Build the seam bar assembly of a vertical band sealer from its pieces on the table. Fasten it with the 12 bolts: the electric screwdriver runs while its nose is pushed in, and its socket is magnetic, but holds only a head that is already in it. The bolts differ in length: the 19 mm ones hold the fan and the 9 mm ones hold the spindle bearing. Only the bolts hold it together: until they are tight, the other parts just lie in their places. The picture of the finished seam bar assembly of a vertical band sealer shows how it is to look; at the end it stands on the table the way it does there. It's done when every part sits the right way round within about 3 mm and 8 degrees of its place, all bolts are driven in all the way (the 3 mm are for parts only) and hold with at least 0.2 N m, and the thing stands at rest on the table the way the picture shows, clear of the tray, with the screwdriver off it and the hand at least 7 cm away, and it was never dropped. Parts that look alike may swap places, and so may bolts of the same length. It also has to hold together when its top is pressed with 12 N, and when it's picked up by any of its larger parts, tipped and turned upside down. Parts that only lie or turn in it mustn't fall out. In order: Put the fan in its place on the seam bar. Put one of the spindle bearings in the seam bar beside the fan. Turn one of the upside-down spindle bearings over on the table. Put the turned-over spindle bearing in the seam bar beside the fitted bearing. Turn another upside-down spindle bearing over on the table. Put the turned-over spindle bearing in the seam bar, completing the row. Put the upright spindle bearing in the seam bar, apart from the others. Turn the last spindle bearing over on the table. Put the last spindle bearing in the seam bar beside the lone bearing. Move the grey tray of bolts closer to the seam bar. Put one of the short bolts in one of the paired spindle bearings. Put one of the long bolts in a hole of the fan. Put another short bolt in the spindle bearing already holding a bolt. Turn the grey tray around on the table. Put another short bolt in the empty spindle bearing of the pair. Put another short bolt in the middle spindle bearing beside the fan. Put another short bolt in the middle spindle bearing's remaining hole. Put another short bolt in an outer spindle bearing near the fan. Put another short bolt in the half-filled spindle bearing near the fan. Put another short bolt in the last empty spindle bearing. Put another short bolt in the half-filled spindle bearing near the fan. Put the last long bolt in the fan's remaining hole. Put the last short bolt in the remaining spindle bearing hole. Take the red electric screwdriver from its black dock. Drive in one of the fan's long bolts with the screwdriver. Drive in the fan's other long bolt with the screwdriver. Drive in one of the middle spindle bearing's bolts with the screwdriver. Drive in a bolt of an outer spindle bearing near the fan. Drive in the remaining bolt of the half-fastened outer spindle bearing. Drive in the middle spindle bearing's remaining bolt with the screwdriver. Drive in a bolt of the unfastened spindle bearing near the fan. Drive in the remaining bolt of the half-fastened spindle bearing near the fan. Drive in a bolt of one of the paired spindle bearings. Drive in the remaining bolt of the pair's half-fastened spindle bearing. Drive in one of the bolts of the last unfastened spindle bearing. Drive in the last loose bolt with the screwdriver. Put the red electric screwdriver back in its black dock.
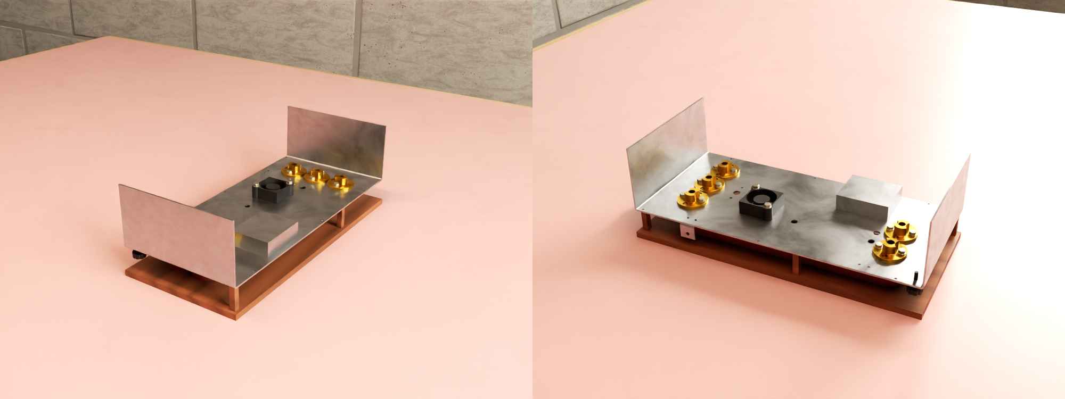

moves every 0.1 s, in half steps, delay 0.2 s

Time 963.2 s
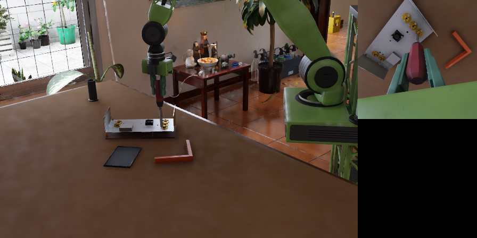C523 R475640636500600496587498451028e529476632

R521494499
R522500501
R519504500
R511504501
R504502499
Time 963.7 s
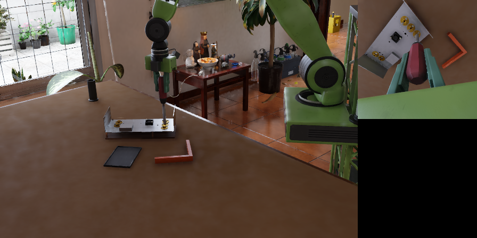C523 R479638636500600496587498451028e532474632

hold
R500500500
hold
hold
hold
